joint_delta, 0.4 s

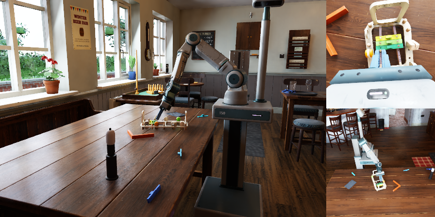R joints 102 47 38 125 -120 28 -69, 225 -472 72, 12 -43 -89, -96 -27 0, 6. Torso joints 539. Base. Camera 1695 92 444, -92 -33 -19, -34 94 0

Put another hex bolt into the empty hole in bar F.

R501504498497493495495497 B500500500
